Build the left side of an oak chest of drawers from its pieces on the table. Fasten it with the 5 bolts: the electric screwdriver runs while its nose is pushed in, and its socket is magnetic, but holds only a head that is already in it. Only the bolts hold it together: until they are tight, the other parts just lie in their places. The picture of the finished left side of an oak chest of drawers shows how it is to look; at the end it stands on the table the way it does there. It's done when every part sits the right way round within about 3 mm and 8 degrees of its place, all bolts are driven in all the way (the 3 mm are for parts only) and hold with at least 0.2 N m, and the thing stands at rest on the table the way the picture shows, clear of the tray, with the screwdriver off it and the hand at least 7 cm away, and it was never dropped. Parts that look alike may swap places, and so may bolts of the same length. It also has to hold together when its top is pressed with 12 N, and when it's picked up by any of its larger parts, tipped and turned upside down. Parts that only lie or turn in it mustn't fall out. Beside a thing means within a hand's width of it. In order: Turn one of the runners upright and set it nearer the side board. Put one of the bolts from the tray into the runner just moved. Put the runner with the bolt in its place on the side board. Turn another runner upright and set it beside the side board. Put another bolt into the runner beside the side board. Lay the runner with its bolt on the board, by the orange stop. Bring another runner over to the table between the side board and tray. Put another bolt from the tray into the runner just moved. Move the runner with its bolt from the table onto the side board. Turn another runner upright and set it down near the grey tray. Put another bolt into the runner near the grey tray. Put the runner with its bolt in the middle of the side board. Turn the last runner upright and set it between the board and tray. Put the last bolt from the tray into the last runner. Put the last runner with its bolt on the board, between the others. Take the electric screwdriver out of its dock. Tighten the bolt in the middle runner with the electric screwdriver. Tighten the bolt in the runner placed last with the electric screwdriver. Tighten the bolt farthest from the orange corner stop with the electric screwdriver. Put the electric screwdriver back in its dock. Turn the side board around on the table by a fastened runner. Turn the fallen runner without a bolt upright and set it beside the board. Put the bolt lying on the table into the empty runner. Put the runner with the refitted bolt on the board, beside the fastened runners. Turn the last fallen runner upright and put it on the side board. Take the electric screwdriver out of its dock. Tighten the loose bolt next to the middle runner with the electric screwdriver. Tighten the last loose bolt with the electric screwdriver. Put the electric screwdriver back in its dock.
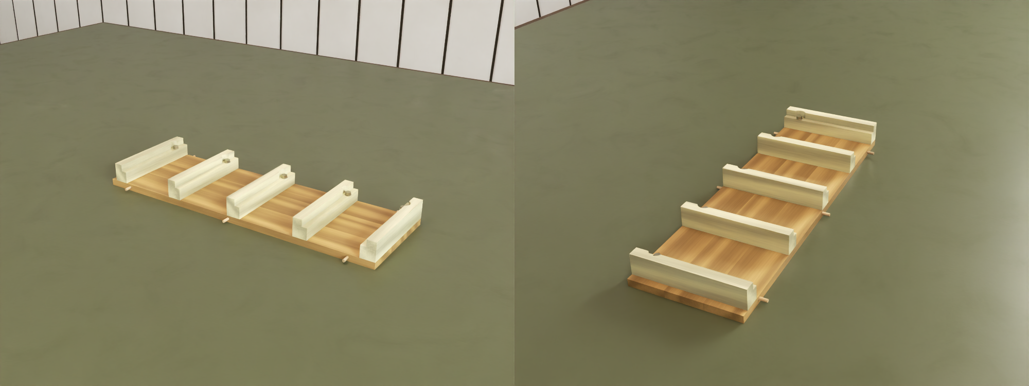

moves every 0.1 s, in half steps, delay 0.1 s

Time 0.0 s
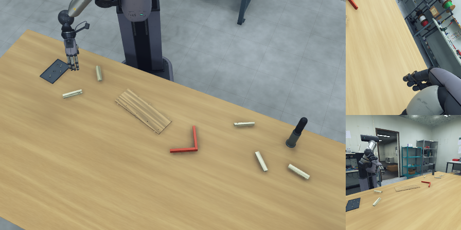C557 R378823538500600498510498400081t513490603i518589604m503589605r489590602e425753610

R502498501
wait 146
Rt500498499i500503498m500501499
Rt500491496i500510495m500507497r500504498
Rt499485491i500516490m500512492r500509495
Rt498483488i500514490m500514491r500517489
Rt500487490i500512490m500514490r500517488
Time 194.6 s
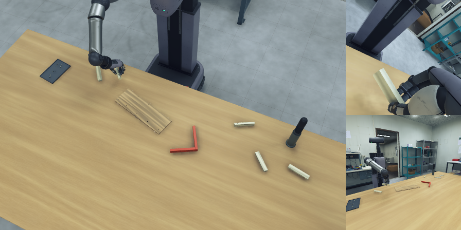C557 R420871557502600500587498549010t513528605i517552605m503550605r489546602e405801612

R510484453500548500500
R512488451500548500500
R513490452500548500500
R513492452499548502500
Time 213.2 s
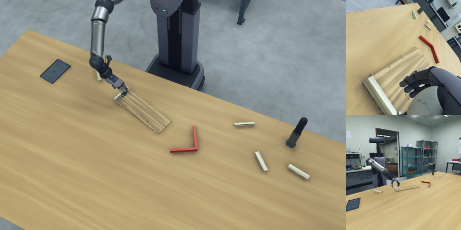C557 R422871531503600500584498445071t513498605i517583606m503581606r490579603e406800612

R437468570508540493500t498483492i500515492
R426474582509546492500t497491495r500510494
R419480589510548490500r500505497
R417488591510546490500t501499499
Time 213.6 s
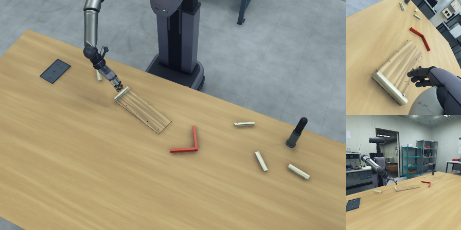C557 R411867542507600503570498428081t511478597i517601597m503602598r490601596e396789624

R420498590508546489500t502499499
R428506583507542490500
R436510575507540490500
R446514562506534492500
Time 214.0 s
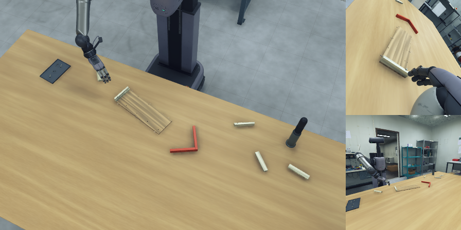C557 R398867557514599505549497413081t512477596i517602597m503602598r490602595e389785638

R456518552505530494500
R468522539504524495500
R477524528504520495500
R486518515502514497500
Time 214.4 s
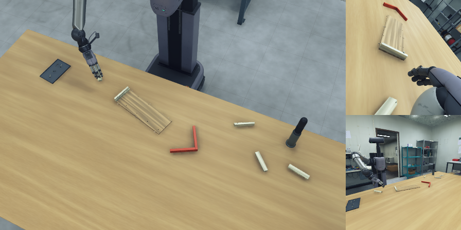C557 R391870565519598504532498405081t512477596i517602597m503602598r490602595e385785644

hold
hold
R502500501
R502500501
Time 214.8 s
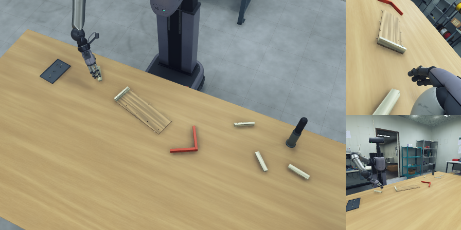C557 R390872566520598505529498404081t512477596i517602597m503602598r490602595e385786645

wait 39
R503490500499500502500
R504474501498498503500
R508462503496494512500
R515456506492490524500
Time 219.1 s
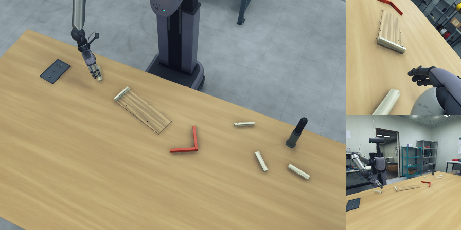C557 R390869566518598504530498405081t512477596i517602597m503602598r490602595e386784646

R521474508489488532500
R524500511488486533500
R520524510490488527500
R515536506492490521500
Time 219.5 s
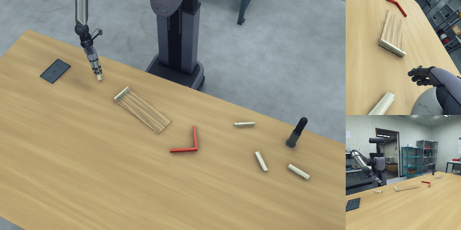C557 R392867568501600498537498407081t512477596i517602597m503602598r490602595e388778647

R509532504
R506520502
hold
hold
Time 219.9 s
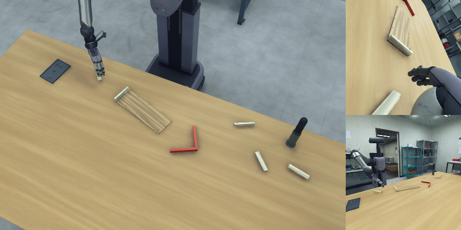C557 R393872568496600496539498408081t512477596i517602597m503602598r490602595e388779646

hold
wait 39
R500506500
R500518500
R500532500
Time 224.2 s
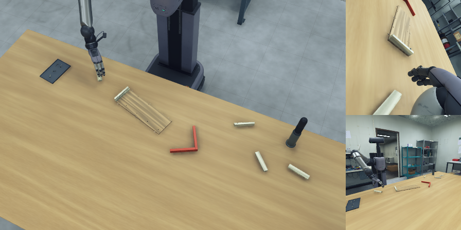C557 R393873568496600496539498408081t512477596i517602597m503602598r490602595e388780645

R503542500
R504544501
R503542502
R502534501
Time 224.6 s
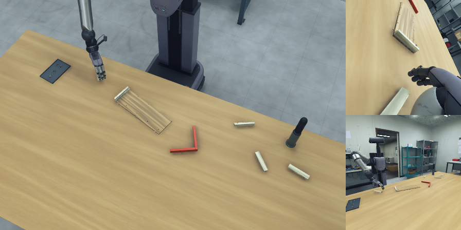C557 R393880568496600496539498408081t512477596i517602597m503602598r490602595e386784643

R502528501
R502518501
hold
hold
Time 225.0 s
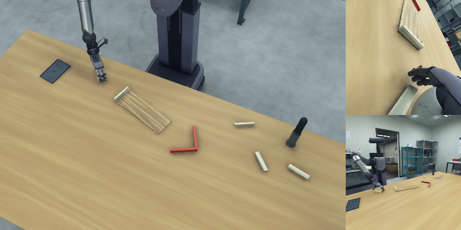C557 R393883568496600496539498408081t512477596i517602597m503602598r490602595e385787643

Rt500501500i500498501m500499501r500499501
Rt500505503i500494504m500494503r500495504
Rr500494504
Rt500504503i500494503m500495503r500494504
Ri500496503m500496503r500496502
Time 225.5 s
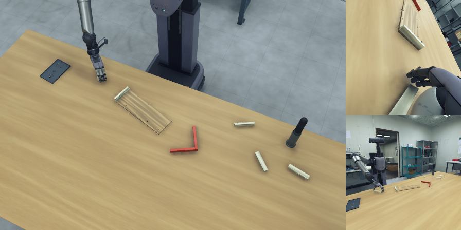C557 R393884568496600496539498408081t512481598i517597600m503597601r490598598e385787643

Rt500502501r500497501
Rt500502501i500498501
Rt500503501
Rt500501500i500497501m500498500
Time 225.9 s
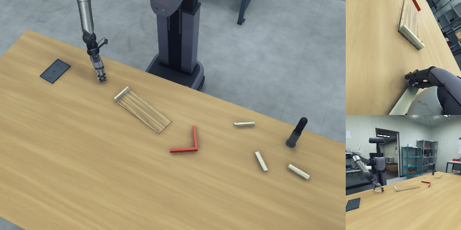C557 R393884568496600496539498408081t512484600i517593603m503594603r490594600e385787643

Rt500503501i500494503m500497501r500492502
hold
Rt500503501r500501500
Ri500497501r500496502
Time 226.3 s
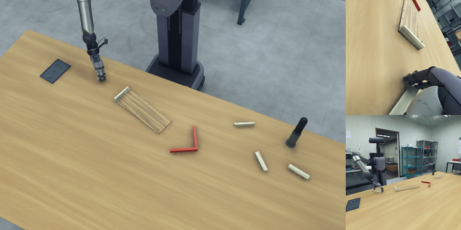C557 R393884568496600496539498408081t513485600i517587605m503593604r489592600e385787643

Rt499502500i500499500r500503499
Rt499500500i500501500r500501500
Rm500499500r501501500
Ri500501500m500498501r501500500
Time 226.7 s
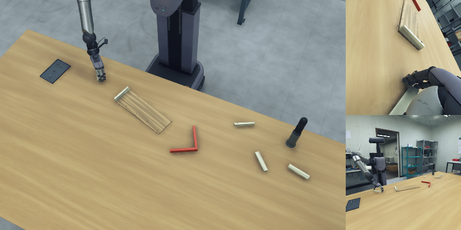C557 R393884568496600496539498408081t513485600i517587605m503593604r489594600e385787643

R501498498502500494500r500499500
R498498499504500485500
R495496496505500476500
R492494497508500469500r500501500
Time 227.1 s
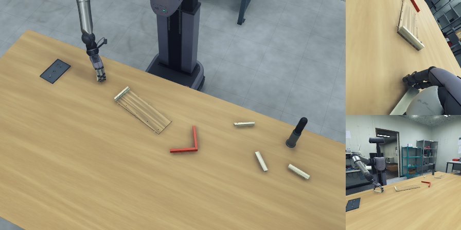C557 R393884568502600498539497408081t513485600i517587605m503591605r489593600e384790644

R491492498510500463500
R491492498511500458500
R490494500510500457500i500506497m500502498
R490494500508500459500
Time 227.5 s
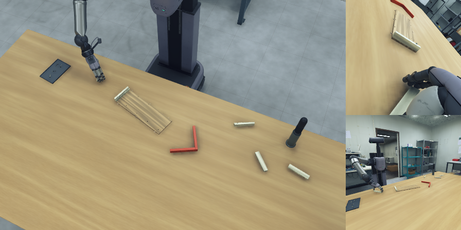C557 R392883568524597503538494408081t512485600i517588605m503591604r489595600e381797645

R491496498509500462500m500502499
R494496498508500469500
R497496498508500473500
R497496498506500479500
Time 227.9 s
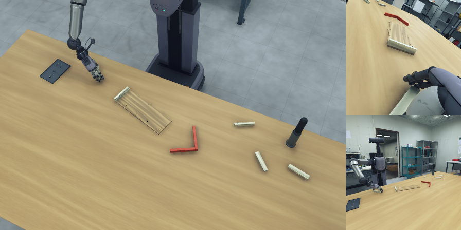C557 R391883568542590508537491408081t512485600i517589604m503593603r489595600e381804643

Rt500498500i501506497m500503499r500502498
R500498500t500494497i501512493m500506496r500506496
Rt501492496i500510494m500508495r500508495
Rt500494496i500509494r500506496
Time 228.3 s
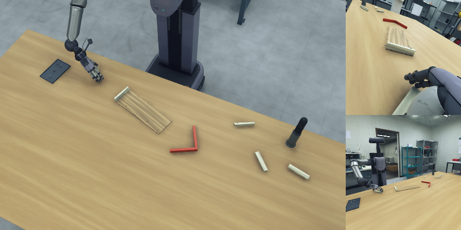C557 R391882567547588509536490407081t513480598i518596601m503598600r489600597e381806642

Rt498497498i500506496
Rt500499499i500505496
Ri500504496m500501499
Ri500503497
Ri500503497
Ri500503497
Ri501503497
Ri501503497
Ri501503497
Ri500503497
Ri500503497
Ri500503497
Ri500503497
Ri500503497
Ri500503497
Ri500503497
Ri500503497
Ri500503497
Ri500503497
Ri500503497
Ri501503497
Ri501503497
Ri501503497
Ri500503497
Ri500503497
Ri500503497
Ri500503497
Ri500503497
Ri500503497
Ri500503497
Ri500503497
Ri500503497
Ri500503497
Ri500503497
Ri501503497
Ri501503497
Ri500502497
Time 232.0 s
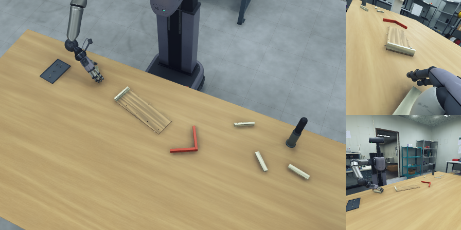C557 R391882567547588509536490407081t513477596i518600599m503602597r489603594e381806642

hold
hold
hold
hold
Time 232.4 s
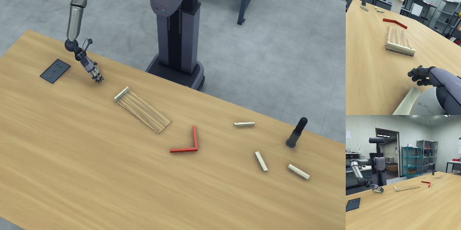C557 R391882567547588509536490407081t513477596i517601596m503602597r489603594e381806642

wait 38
R502494501
R500484500
R500470500499500502500
R501450498499500504500
R503428500497500510500
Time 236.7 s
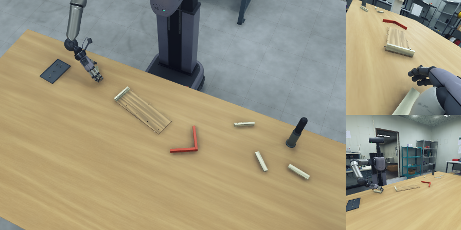C557 R391880567547588509537490407081t513477596i517601596m503602597r489603594e381803644

R504404498495500524500
R503396500491500536500
R504416501487500550500
R506456502485500556500
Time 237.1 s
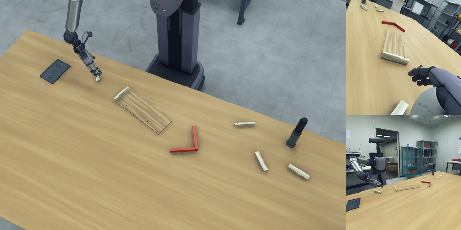C557 R391865567535594506538492408081t513477596i517601596m503602597r489603594e382790649

R506504502485500556500
R504542501487500550500
R503562502490500537500
R502568501494500525500
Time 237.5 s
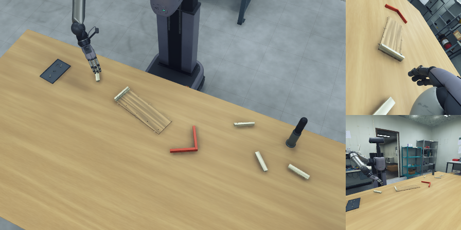C557 R390866567505600498539497408081t513477596i517601596m503602597r489603594e385782649

R502562501496500515500
R503548500498500509500
R504528501
hold
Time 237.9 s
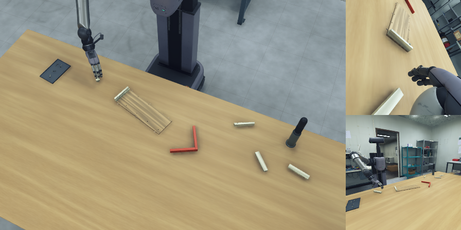C557 R390875567496600496539498408081t513477596i517601596m503602597r489603594e385784646

hold
hold
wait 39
R501504498
R501512498500506500500
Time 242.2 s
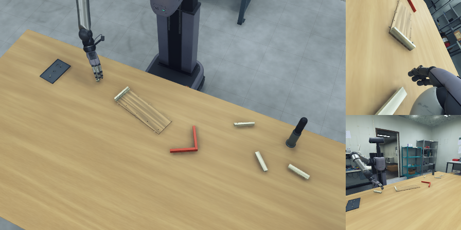C557 R390876567496600496539498408081t513477596i517601596m503602597r489603594e385785645

R498522499500508500500
R500530500
R500532500
R502530501
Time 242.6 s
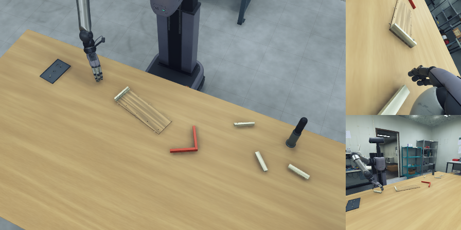C557 R389880567496600496536498407081t513477596i517601596m503602597r489603594e385787644

R502520501
R502512501
hold
hold
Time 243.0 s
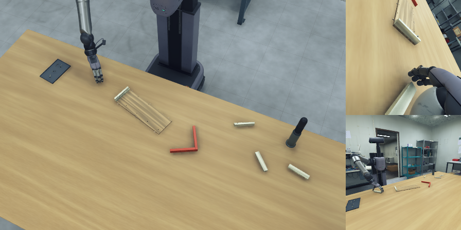C557 R389884567496600496536498407081t513477596i517601596m503602597r489603594e384789643

Rt500504502i500496503m500495503r500495503
Rt500505503
Ri500495503m500495503r500495503
Ri500495503m500496503r500496503
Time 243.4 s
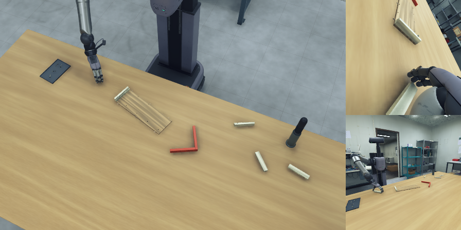C557 R389884567496600496536498407081t513480598i517598599m503598600r489598597e384789643

Rt500502501i501495503m500496503r500496503
Rt500502501
Rt500502501
Rt500503501m500499500
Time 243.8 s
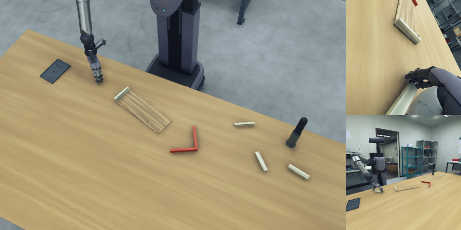C557 R389884567496600496536498407081t513483600i518593602m503595603r489594600e384789643

Rt500502500i500499500m500498500r500494502
Rt500503501i499498501m500497501
Rr500498501
Rt499503501i500498501m500496501r500501500
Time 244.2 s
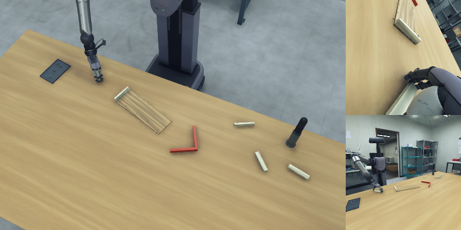C557 R389884567496600496536498407081t514484600i518592603m503594603r489592601e384789643

R502498501i500498501
Rt498503501r500499500
hold
hold
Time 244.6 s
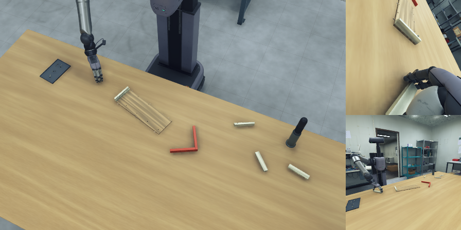C557 R389884567496600496536498407081t513485601i518590604m503594603r489593601e384789643

hold
Rt499501500r501499500
R501498498502502494500m501497501
R498496499502502487500
R496494499505504476500m501496501r500500501
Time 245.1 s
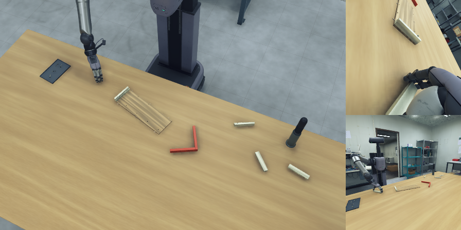C557 R389884567498600497535498406081t513485600i518589604m503595603r490593600e384790644

R493492500507506468500t499502501r499500500
R492490497507508460500t499503501i500499500m500495501r500499500
R492490497507512458500r500498501
R490492497505514456500r500499500
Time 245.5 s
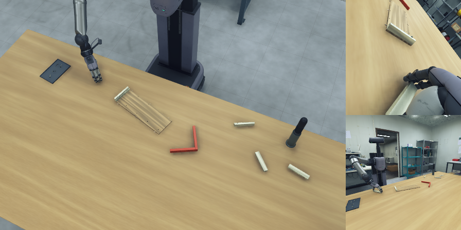C557 R389883566521598501530494405081t513485601i517588604m503595603r490593601e381797647

R490492497505516456500t499501500m500496501
R490494497502518457500m500495501r500498500
R491494498502520457500t499502501r500499500
R492496501502522457500t499503501m500495502r501500500
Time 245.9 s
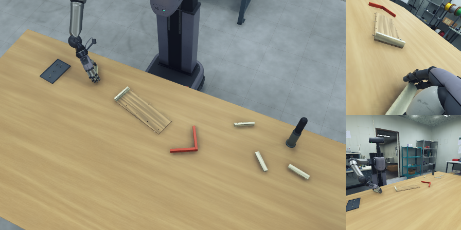C557 R388882566545589499518490402081t513485601i517588604m503594603r489593600e379804648

R492496501501524458500
R492498501500524457500m500496501
R492498501497524458500t499501500i500501500
R489500502497522458500t499500500m500496501
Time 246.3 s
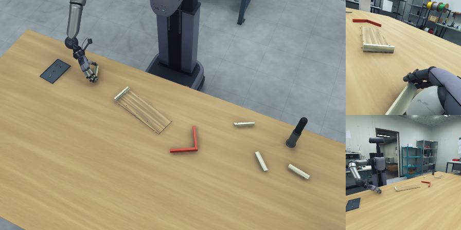C557 R387882566564576492502488401081t513485601i518589604m503594604r490593600e378810650

R489500502496522459500i500501500r499500500
R490500503494520458500t501500500i500501500
R490502503493518460500r499501500
R492502504493514462500
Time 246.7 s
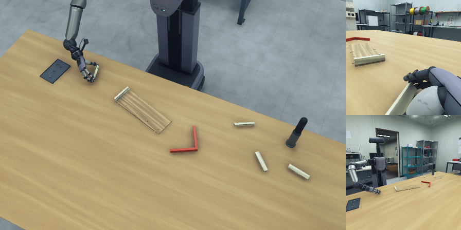C557 R386882566577561483490486402081t513484600i518591604m503594604r489593600e377817652

R495502504492510467500t499500500m500498500
R496500502493506472500r500499500
R498500503494504478500r500499500
R499500502t500501500m500499500r501500500
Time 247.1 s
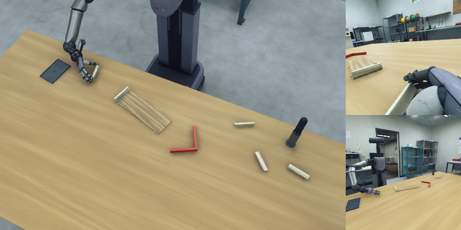C557 R385882567586547477483485403081t513483600i518591604m503594604r489593600e378822652

Rt501500500i500501500m500501500r500502499
Rt501498499i500502499m500502499r500503498
Rt500496498i500504498m500503498r499504498
Rt500495497i500506496m500504497r500505497
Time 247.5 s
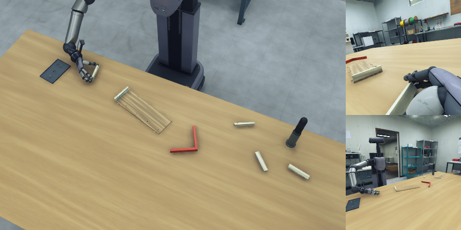C557 R385882567587544477482484403081t514481599i517591604m503596603r489596599e378823651

Rt499494496i500510494m500507495r500507496
Rt498497498i500509494
Rt500499499i500508494r500503498
hold
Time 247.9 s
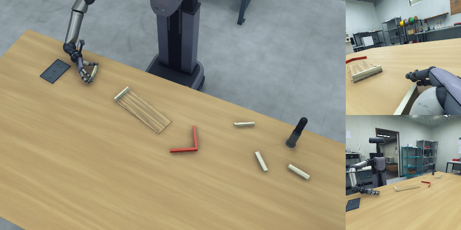C557 R385882567587544477482484403081t512477596i517599600m503602598r489603595e378823651

hold
hold
hold
Rt499500500m500499500
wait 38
R502494501
R502484501
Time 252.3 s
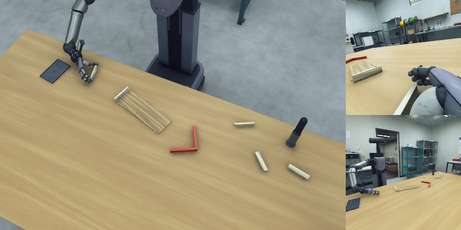C557 R385882567587544477482484403081t513477596i517602596m503602598r489603595e378823651

R502470501t500503502i500495504m500494504r500493504
R502454501502506504500t500512507i500489507m500488507r500487507
R503444502503514510500i500487508m500488507r500487507
R503444502507526518500t500510505i500486506m500488504r500489504
